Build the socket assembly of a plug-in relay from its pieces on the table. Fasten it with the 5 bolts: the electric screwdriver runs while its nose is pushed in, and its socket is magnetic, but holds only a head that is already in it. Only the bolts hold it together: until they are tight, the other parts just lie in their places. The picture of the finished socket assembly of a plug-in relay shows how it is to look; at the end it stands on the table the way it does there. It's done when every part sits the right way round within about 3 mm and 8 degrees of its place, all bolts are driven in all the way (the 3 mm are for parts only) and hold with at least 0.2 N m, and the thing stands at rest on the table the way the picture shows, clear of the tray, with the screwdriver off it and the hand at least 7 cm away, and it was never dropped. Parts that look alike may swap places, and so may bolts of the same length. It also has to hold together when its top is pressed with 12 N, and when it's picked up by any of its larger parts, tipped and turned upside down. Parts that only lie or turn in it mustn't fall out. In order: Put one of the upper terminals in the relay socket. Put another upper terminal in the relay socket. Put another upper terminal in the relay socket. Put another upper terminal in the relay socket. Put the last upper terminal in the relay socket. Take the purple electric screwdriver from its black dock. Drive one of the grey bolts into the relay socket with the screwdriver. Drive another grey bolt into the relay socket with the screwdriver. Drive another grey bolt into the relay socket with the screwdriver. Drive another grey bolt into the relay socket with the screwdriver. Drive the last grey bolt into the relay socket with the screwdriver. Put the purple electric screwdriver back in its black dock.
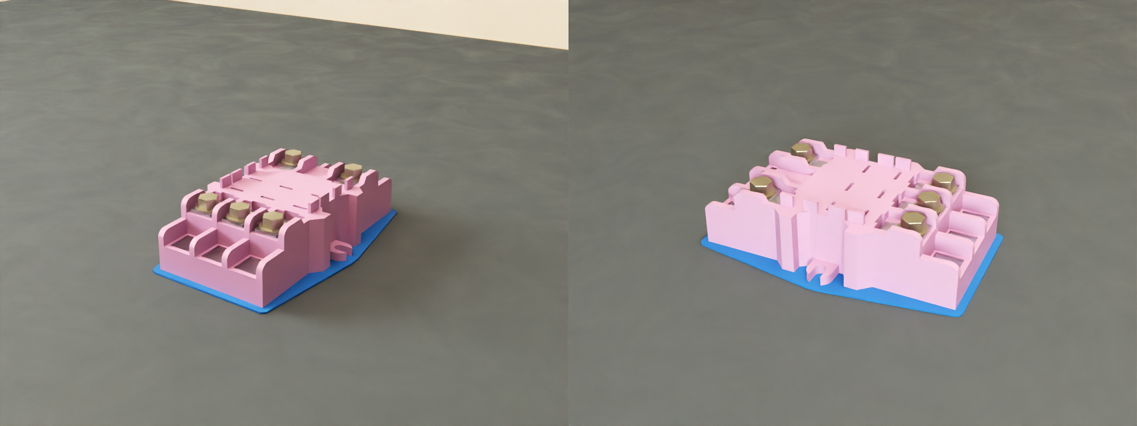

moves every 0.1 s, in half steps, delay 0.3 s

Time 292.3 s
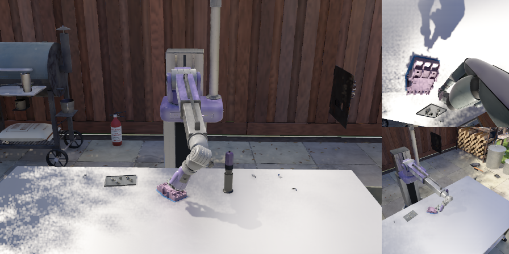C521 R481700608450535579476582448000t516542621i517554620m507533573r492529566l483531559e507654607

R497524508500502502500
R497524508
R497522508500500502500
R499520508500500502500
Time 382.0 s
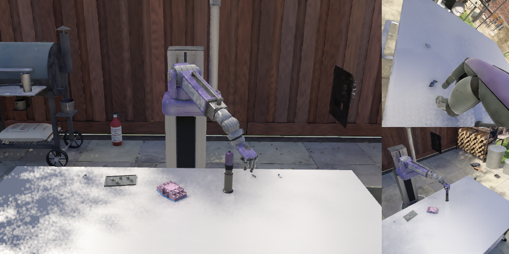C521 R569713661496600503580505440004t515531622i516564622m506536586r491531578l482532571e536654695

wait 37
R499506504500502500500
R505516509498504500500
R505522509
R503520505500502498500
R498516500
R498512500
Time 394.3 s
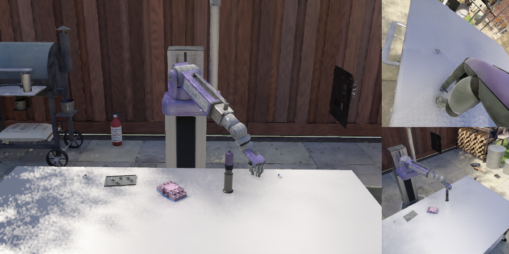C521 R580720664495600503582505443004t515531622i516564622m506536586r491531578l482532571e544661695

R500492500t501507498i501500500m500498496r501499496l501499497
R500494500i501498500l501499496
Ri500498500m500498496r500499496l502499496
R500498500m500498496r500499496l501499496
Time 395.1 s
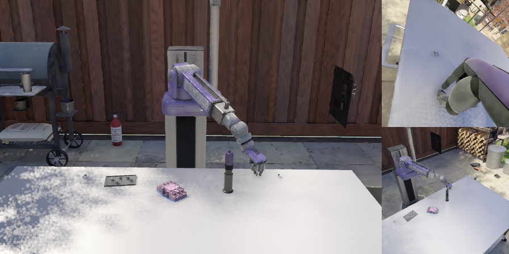C521 R581718663495600503582505443000t516537620i516563622m506533581r492530572l483531565e545659695

R500498498t500502500i500498500m500500497
R500498498t500502500m500500497r500500497l501501498
Rt500502500i500498500m500500497r500500497
R498496500t500505500i501495499m500500498
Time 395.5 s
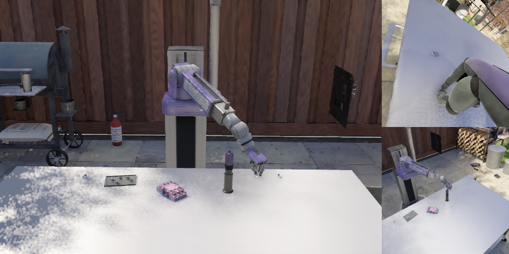C521 R581719663495600503582505443000t516539620i516562622m507532576r492529568l483530561e546659694

Rr500501497
Rt500505499i501495499
Rt500505499i501496499
Rt500505499
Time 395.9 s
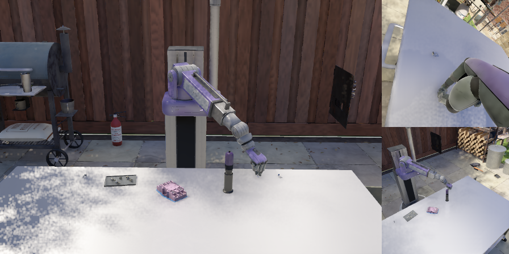C521 R581718662495600503582505443000t516542620i517558622m507532573r492529566l484531559e546659694

Rt500506499i500495499
hold
Rt500506498
Rt500508498i501495499
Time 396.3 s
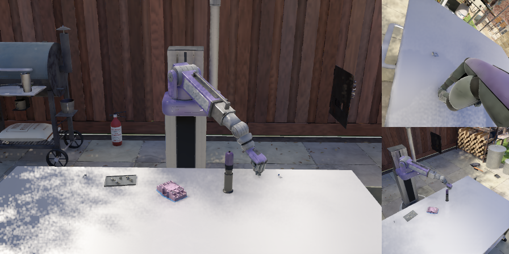C521 R581718662495600503582505443000t516544621i517557621m507533573r492530565l484531559e546659694

R498492502
R500480502
R500470502t501509497
R500468502
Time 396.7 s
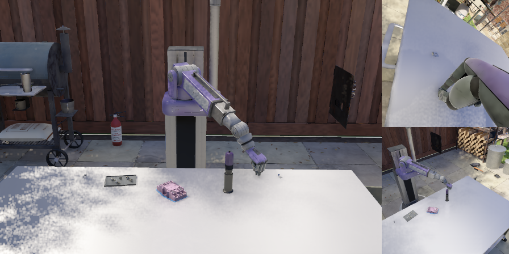C521 R581718662495600503582505443000t516544621i517556621m507533573r492530565l484531559e546659694

R498476502
hold
Rt501509496
R498498500
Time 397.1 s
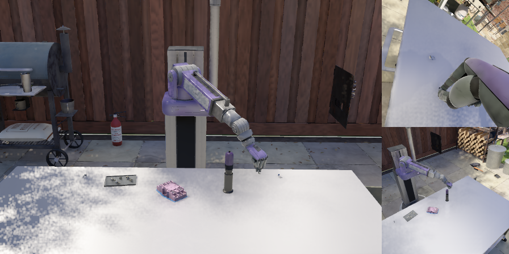C521 R581713662495600503582505443000t516544622i517556621m507533573r492530565l484531559e546655694

hold
hold
hold
hold
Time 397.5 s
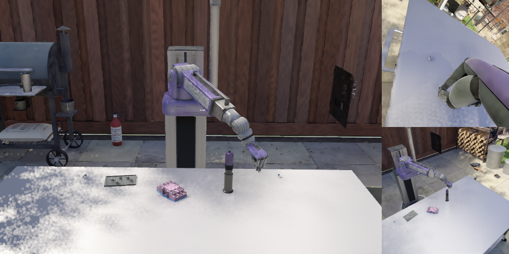C521 R581712662495600503582505443000t516544622i517556621m507533573r492530565l484531559e546654694

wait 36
R494496501500504500500
R483488503502512500500
R465478507508524503500
R442464509513538506500
R426458508517550509500
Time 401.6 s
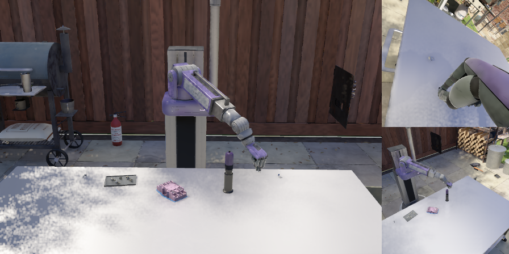C521 R581712662495600503582505443000t516544621i517556621m507533573r492530565l484531559e546654694

R414456505519558509500
R411462498521562507500
R412468492524562504500
R411474488524564502500
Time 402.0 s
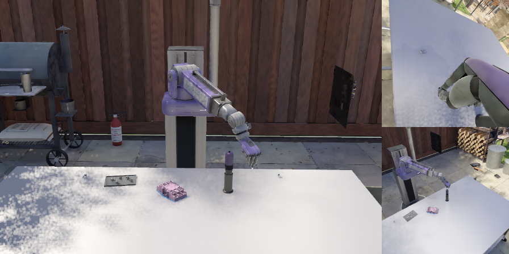C521 R571706664494599512565513425000t516544621i517556621m507533573r492530565l484531559e540648697

R413478486524564500500
R415484486525564498500
R414488482523562496500
R412492482521562493500
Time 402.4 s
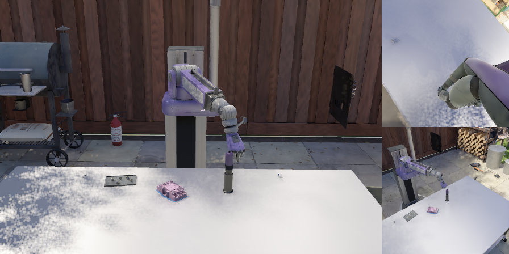C521 R554700663501596529529527408000t516544621i517556621m507533573r492530565l484531559e531641696

R412492482522562491500
R411492484520564489500
R411492484518564487500
R412490482517562484500
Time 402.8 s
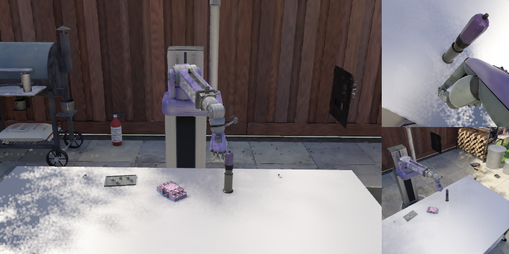C521 R537697660520590540489542410000t516545621i517556621m507533573r492530565l484531559e519638690

R414490478513562482500
R415492476511562480500
R415498476509564479500
R415500474507562479500
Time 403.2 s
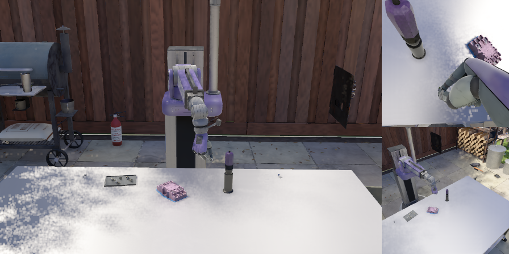C521 R521695657546581536458556429000t516545621i517556621m507533573r492530565l484531559e503637685

R415502472503562478500
R417504473501562478500
R422510469500562478500
R424516466497564479500
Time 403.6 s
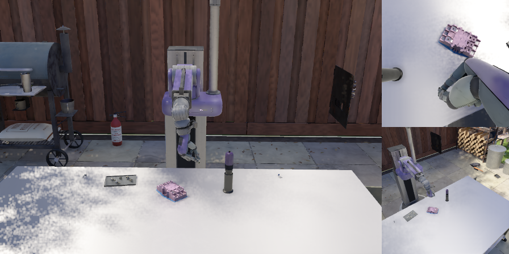C521 R505694651569570516441568456000t516545621i517556621m507533573r492530565l484531559e486638683

R425520462493564479500
R425522460491562480500
R430526454489560482500
R439532454488556484500
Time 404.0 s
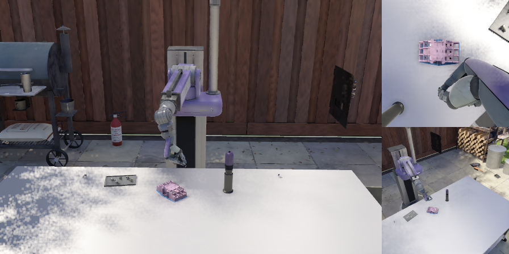C521 R489696643580558483440578482000t516545621i517556621m507533573r492530565l484531559e471642685

R454534458490546488500
R470528471493532493500
R484520485496518497500
R492510497
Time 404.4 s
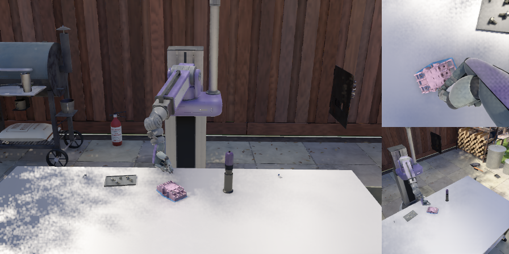C521 R475701633572545447448585501000t516545621i517556621m507533573r492530565l484531559e462650686

R498504502
R500502502500500500500
hold
hold
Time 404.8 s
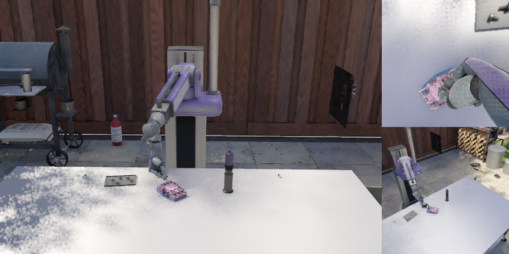C521 R470705628565540435452587506000t516545621i517556621m507533573r492530565l484531559e460655685

hold
hold
hold
R500498500
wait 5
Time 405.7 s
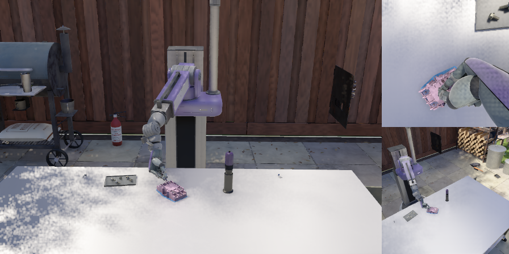C521 R471706628565540435452587506000t516545621i517556621m507533573r492530565l484531559e460655685

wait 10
R498500502
R493506503498502500500
R489514504496504497500
R487518506496506497500
R487518504
R493514503
R498510500498502500500
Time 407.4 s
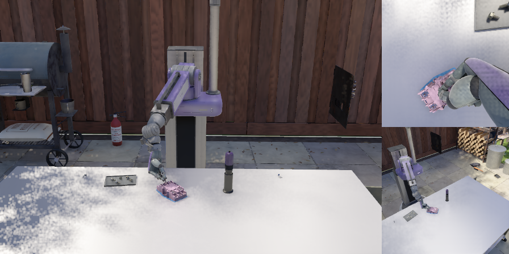C521 R469708629564539434453588505000t516545621i517556621m507533573r492530565l484531559e460657686

R500506498496502497500
R500506498495502495500
R500506502495500495500
R500506502495500495500
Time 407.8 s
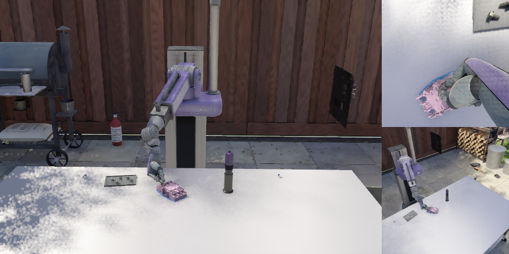C521 R468711629563537432453588505000t516545621i517556621m507533573r492530565l484531559e459660687

R500506502499502494500
R500506502504504490500
R500502502508506487500
R500498502515508484500
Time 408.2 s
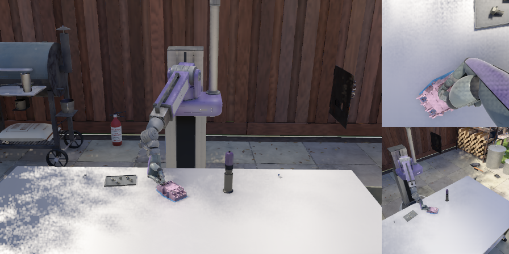C521 R468712628564533430456590502000t516545621i517556621m507533573r492530565l484531559e458663688

R500496500521510481500
R498498500525510482500
R498498498529512482500
R498496498529512484500
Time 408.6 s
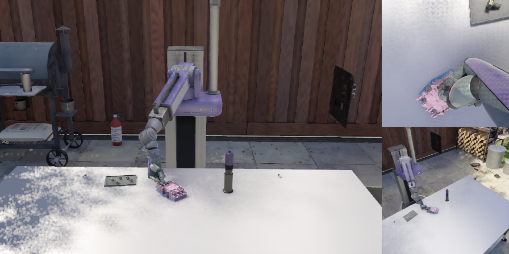C521 R468712629563532430465593511000t516545621i517556621m507533573r492530565l484531559e456663686

R499496496527512486500
R499496496522510489500
R499498496513504494500
hold
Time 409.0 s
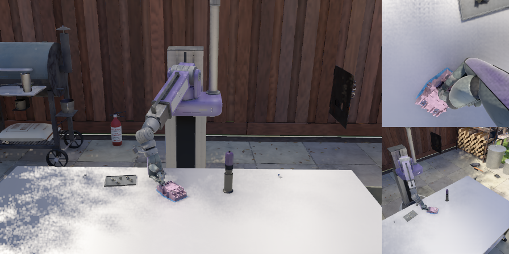C521 R468712628562538431478592532000t516545621i517556621m507533573r492530565l484531559e454660680

R498500500
hold
hold
hold
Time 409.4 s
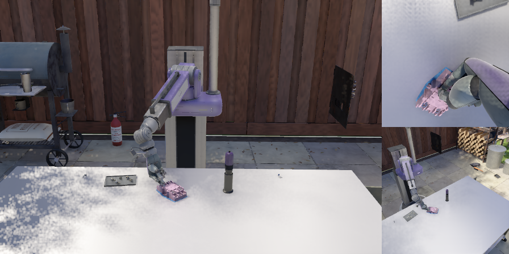C521 R468712627561541432483590540000t516545621i517556621m507533573r492530565l484531559e452659675

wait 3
R500498502500502502500
R500498502507504509500
R502500502514506516500
R502498500521504522500
R502496498526502524500
R500494500530500525500i500496499
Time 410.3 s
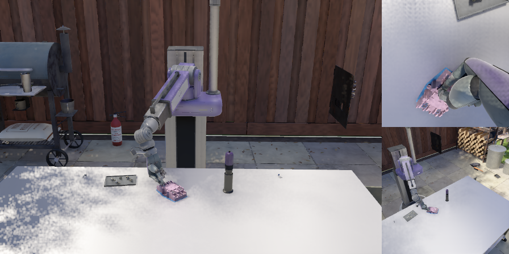C521 R468712627559544432481589541000t516545621i517556621m507533573r492530565l484531559e453658675

R500494502532500525500
R500494500530500525500
R500496500530500525500t501507497i501497499r500500499
R500496500530498525500t500503499i500499500
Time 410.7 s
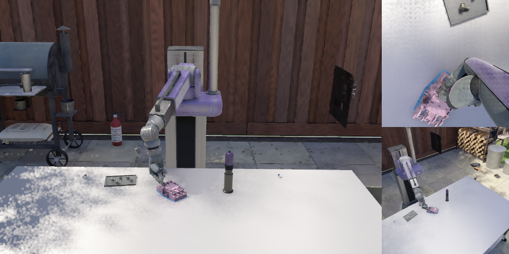C521 R468713628550563441469577556000t516544622i517556621m507533573r492530565l484531559e460654668

R500496502530498525500t500501500i500501500m500501500r499500500l499500500
R500496502528500525500t500501499m500501500r499500500l499500500
R500498502527500522500t500501499i500501500m500500499r500500499l501500500
R498500502518500515500t500500499m500499500r501500500l501500500
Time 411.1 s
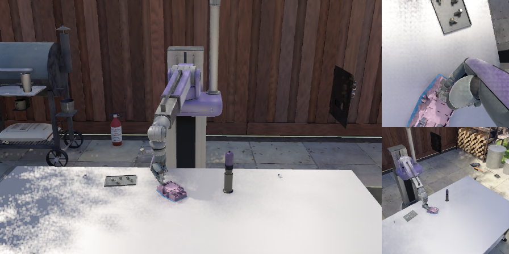C521 R467713628537582457457557570000t516543622i517556621m507533573r492530565l484531559e468651657

R499504504511500508500t500495500i500503500m500500505r500500503l501500504
R497504506t499492500i499505501m500501506r500500506l499500505
R497500504t499496500i499501500m500502510r499500506l499500505
R498488502t499495500i499502500m499502509r500500506
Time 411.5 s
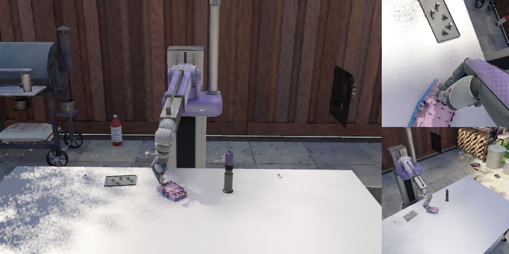C521 R467713629524593472449537578000t516542621i517557621m507534573r492530565l483531559e474651648

R502474502t500495501i500504501r499502506l500501506
R505466507m500501504r500502505l500501506
R509468509l500501505
R507478507t500498500
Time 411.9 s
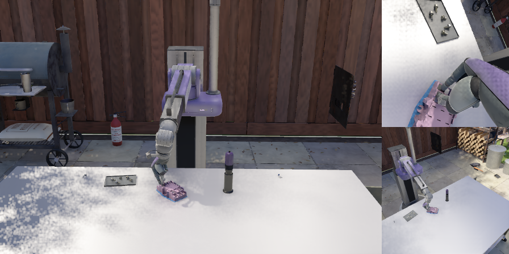C521 R466713629523594474449534579000t515536621i516560622m507535583r492529572l482531564e475651647

Rl500501502
hold
hold
hold
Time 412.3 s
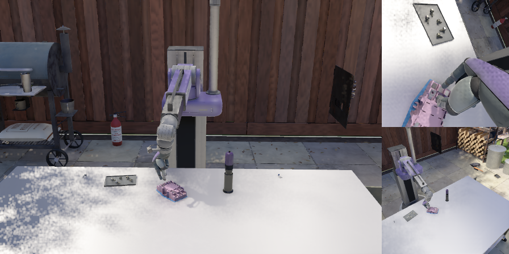C521 R468707630523594474449535579003t515532622i516565623m507536586r492531578l482532569e476647649

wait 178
R498498502
R491496503
R479496507502502502500
R455494513503508505500
R432494520505512505500
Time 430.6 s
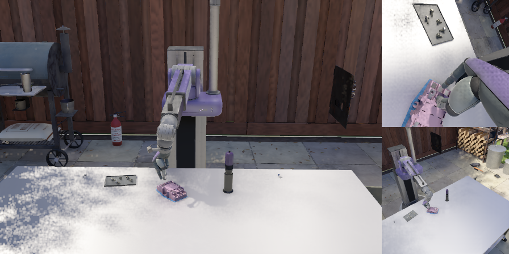C521 R468707630523594474449535579004t515531622i516565623m507536586r492532578l482532570e476647648

R411496524505516505500
R398500528507518505500
R392502529509518506500
R392502527509518506500
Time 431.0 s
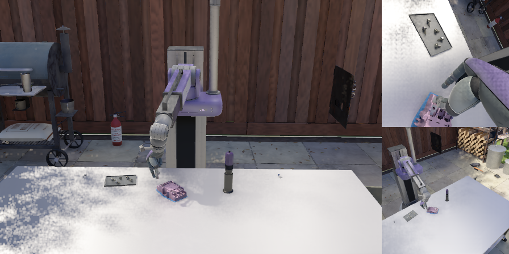C521 R457706633519595475453531583004t515531622i516565623m507536586r492532578l482532570e470646649

R395504526509518507500
R397506526509520507500
R394508528509520506500
R392508527509518506500
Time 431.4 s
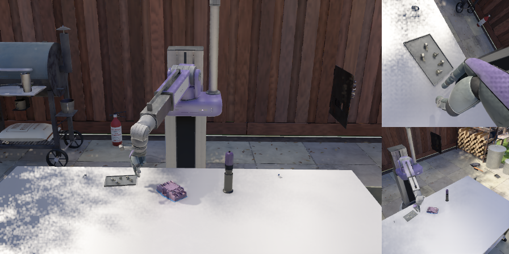C521 R436707639513597478463525589004t515531622i516565623m507536586r492532578l482532570e452647650

R393506525509518506500
R395504524509518506500
R397502524509518506500
R397502526510520504500
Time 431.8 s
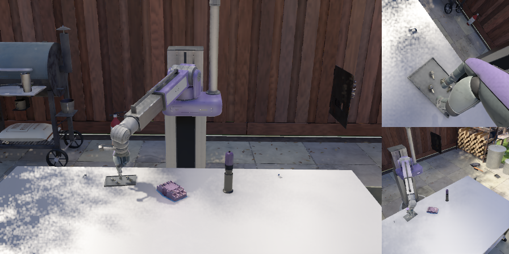C521 R414709644507598483475518595004t515531622i516565623m507536586r492532578l482532570e433650650

R396504530510520504500
R398506532510518504500
R410506528508514503500
R428506523506512503500
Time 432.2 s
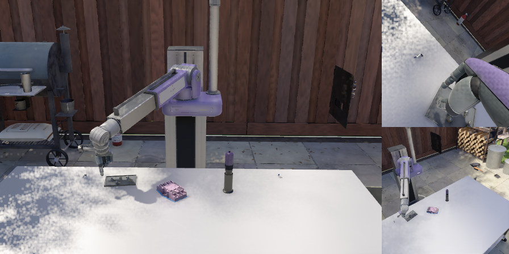C521 R393710649503599489488511599004t515531622i516565623m507536586r492532578l482532570e413652649

R457508515504508503500
R482508509
R497504504
hold
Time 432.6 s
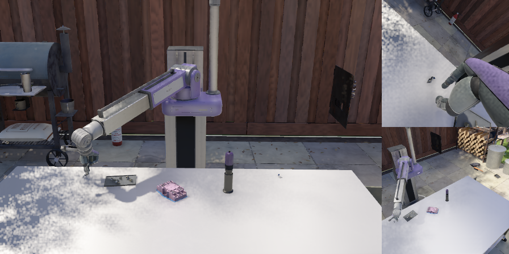C521 R376712654501600494497506600004t515531622i516565623m507536586r492532578l482532570e395655650

hold
hold
hold
hold
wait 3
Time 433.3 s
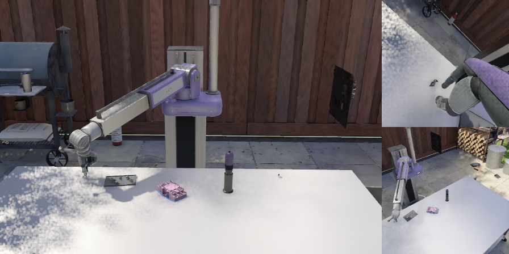C521 R375713655500600494498506600004t515531622i516565623m507536586r492532578l482532570e393656650

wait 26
R497506504500498500500
R497518508500494500500
R497524508500494500500
R499522506
R497516504
R499512504
R497506504
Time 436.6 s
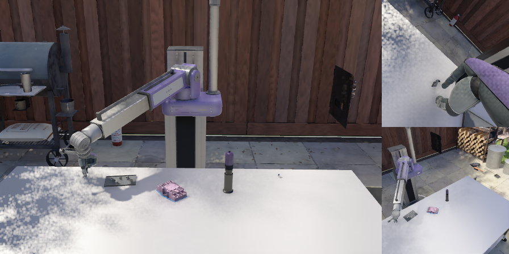C521 R374716656501600495495505600004t515531622i516565623m507536586r492532578l482532570e393659651

R493502503
R488500500
R488500500
R490498498
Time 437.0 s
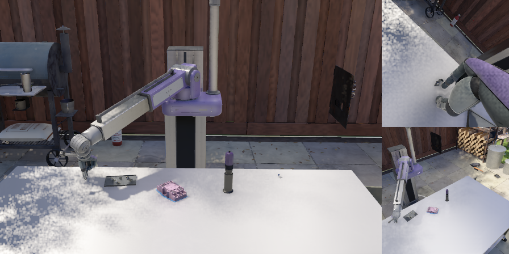C521 R374719656501600495495505600004t515531622i516565623m507536586r492532578l482532570e393662652

R490498498
R490496498
R490496500
R490490500
